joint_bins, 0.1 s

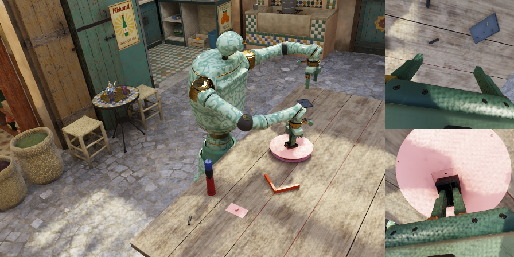R joints 78 6 -77 67 109 -115 43, 528 -11 60, -11 1 -99, 80 -59 -9, 15. L joints 95 73 -73 107 137 -127 79, 454 399 235, 0 0 -100, 0 100 0, 110. Torso joints 270. Base. Camera 1156 -1445 1173, -59 61 -54, 76 64 -11

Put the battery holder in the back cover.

127 128 128 127 127 129 127 19 128 128 128 128 128 128 128 255 128 128 128 128
